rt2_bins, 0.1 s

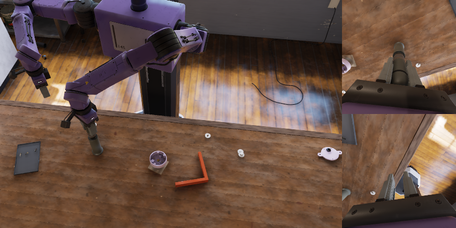R 374 -332 892, 1 1 -100, -65 -76 -1, 24. L 494 -32 922, -1 0 -100, -35 -94 0, 31. Base. Camera 1048 521 1923, -58 -22 -79, -36 93 0

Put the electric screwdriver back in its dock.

0 128 128 128 128 128 128 190 128 128 127 128 128 128 252 128 128 128
